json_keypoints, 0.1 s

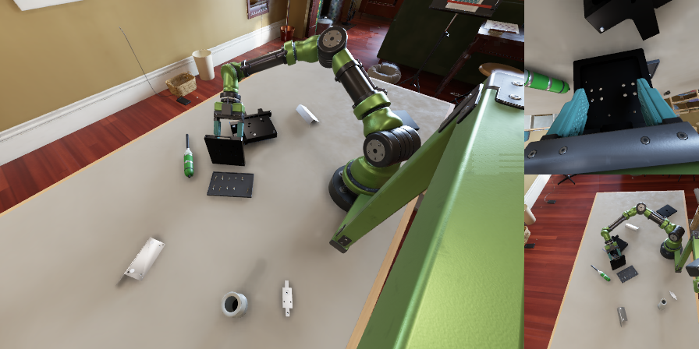R 430 154 83, -39 58 -71, -83 -56 0, 68. Camera 28 444 537, 38 -45 -81, -76 -65 0
{"arm": {"points": [477.3, 83.7, 168.0, 466.6, 178.5, 83.0, 393.6, 129.0, 82.7]}}

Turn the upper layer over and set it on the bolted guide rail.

{"arm": {"points": [476.0, 85.2, 166.0, 465.3, 180.0, 81.0, 392.3, 130.6, 80.7]}}
